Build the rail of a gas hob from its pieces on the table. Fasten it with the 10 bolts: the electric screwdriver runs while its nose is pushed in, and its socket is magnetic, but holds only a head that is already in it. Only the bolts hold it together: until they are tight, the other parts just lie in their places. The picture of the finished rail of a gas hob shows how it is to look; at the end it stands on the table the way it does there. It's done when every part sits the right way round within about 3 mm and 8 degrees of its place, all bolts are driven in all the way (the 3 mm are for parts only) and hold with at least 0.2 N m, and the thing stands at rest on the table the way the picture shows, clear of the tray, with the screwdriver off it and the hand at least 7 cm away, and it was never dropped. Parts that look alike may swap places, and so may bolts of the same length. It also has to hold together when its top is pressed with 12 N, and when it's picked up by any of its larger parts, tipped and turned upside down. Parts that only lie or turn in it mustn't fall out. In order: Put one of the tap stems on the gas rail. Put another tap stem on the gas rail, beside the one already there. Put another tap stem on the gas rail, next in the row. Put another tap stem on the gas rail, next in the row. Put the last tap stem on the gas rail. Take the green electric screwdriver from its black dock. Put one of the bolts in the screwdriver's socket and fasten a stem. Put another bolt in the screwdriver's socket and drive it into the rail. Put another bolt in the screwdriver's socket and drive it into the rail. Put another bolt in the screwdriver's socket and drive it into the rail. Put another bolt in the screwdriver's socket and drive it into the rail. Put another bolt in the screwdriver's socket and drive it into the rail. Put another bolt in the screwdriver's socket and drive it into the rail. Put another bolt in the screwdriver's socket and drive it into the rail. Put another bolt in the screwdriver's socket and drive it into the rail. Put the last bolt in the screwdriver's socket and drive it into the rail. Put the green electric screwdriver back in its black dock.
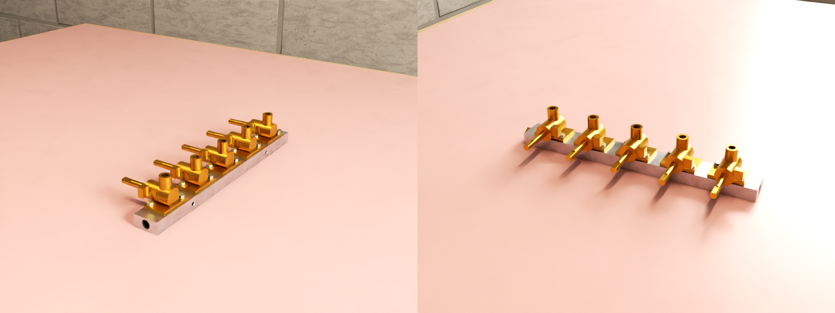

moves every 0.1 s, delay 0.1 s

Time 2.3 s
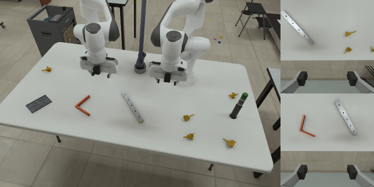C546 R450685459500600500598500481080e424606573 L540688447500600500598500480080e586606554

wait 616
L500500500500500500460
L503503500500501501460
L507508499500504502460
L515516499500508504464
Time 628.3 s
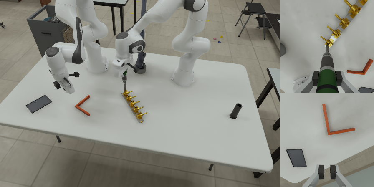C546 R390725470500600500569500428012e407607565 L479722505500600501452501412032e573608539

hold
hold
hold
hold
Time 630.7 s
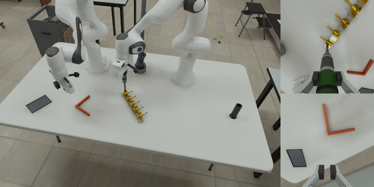C546 R390725470500600500569500428012e407607565 L479723505500600501453501412032e573608537

hold
L501503500
hold
hold
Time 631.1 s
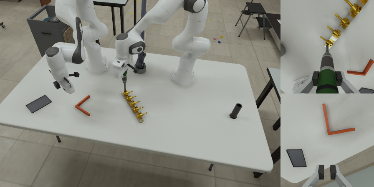C546 R390725470500600500569500428012e407607565 L479723505500600501453501412032e573608537

L501504500
hold
hold
hold
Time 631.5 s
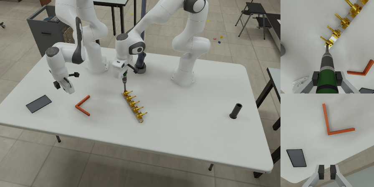C546 R390725470500600500569500428012e407607565 L479723505500600501452501412032e573608537

hold
hold
hold
hold
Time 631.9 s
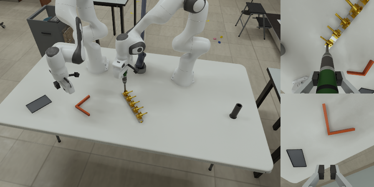C546 R390725470500600500569500428012e407607565 L479723505500600502453501412032e573608537

hold
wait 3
L501502500
L501499500
L501496500
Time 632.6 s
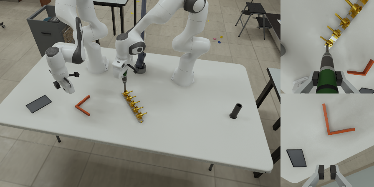C546 R390725470500600500569500428012e407607565 L479723505500600502453501412032e573608538

L501493500
L500489500
L499483500e502499524
L499481501
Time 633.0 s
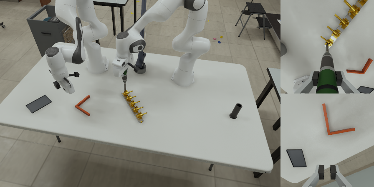C546 R390725470500600500569500428012e407607565 L479720505499600501452501412032e573608541

L500482500
L500483500
L500485500
L500488500
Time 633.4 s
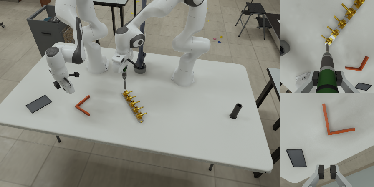C546 R390725470500600500569500428012e407607565 L479713505499600501452501412032e574608551

L500492500
L500495500
hold
hold
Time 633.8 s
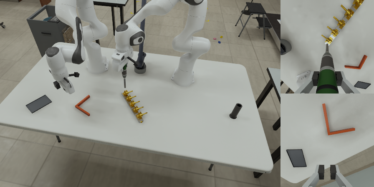C546 R390725470500600500569500428012e407607565 L479710505500600501452501412032e575608554

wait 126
L500497499
L500492499
L503488497500499500500
L510486489500496500500
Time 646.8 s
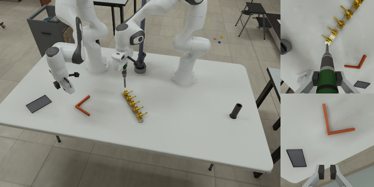C546 R390725470500600500569500428012e407607565 L479708505499600501453501412032e575608555

L519487479500492500500
L528489469500488500500
L534491463500486500500
L537492461500486499500
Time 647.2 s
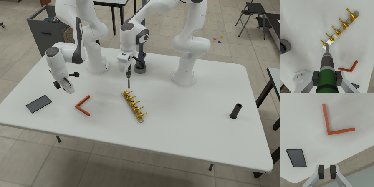C546 R389725470500600500569500428012e407607565 L488703495499600501465501406032e578608561

L538493462500486499500e500502509
L539493463499485499500
L540493464499484499500
L542494466500484500500
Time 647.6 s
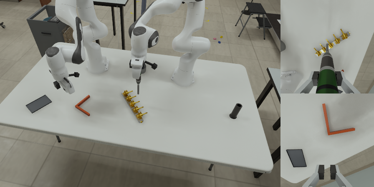C546 R390725470500600500569500428012e407607565 L505700479499600501486501401032e579609564

L543493466500485500500
L545494468500484499500
L546493470500484499500
L546493472500484500500e496501501
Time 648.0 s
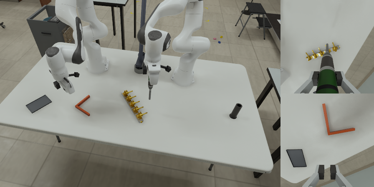C546 R390725470500600500569500428012e407607565 L523698465499600501510501401032e579609564

L547492473499483500500
L548493474499483499500
L549493477500483499500
L551493480500483499500
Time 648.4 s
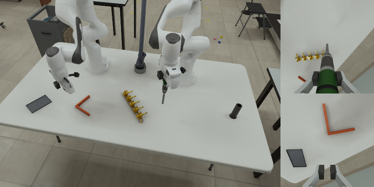C546 R390725470500600500569500428012e407607565 L544695454499600500534501406032e578609564

L552492483500483500500e496500498
L552492485500483500500
L551492486500483499500
L552492488500483499500
